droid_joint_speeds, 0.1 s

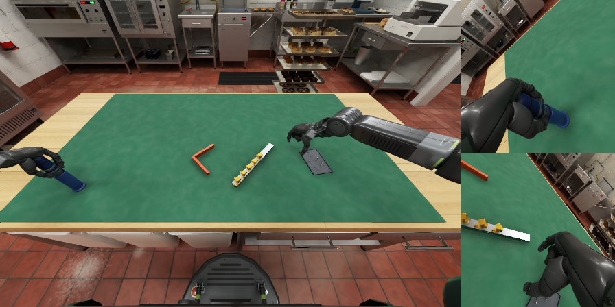R joints 89 58 -97 92 78 -43 14, 562 -280 112, 0 -1 -100, 90 43 0, 47, tips 15 4 124, 15 89 125, 6 43 74, -10 40 66, -21 39 60. L joints 9 63 22 74 71 -73 -26, 423 647 128, 0 0 -100, -100 0 0, 27, tips 15 -25 124, 24 -67 125, 6 -67 125, -9 -41 57, -22 -41 51. Torso joints 267. Base. Head 0 46. Camera 103 1 593, 65 0 -76, 0 -100 0

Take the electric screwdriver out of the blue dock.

[0.00, 0.00, 0.00, 0.00, 0.00, 0.00, 0.00, 0.51, 0.000, 0.000, 0.000, 0.000, 0.000, 0.000, 0.000, 0.000, 0.000, 0.000, 0.000, 0.000, 0.000, 0.000, 0.000, 0.03, 0.04, -0.01, 0.02, 0.01, -0.04, 0.04, 0.88, 0.008, -0.028, -0.020, 0.000, 0.015, 0.000, -0.002, 0.013, -0.001, -0.010, -0.011, -0.011, 0.000, 0.000, 0.000, 0.000, 0.000, 0.000, 0.00, 0.00, 0.00]
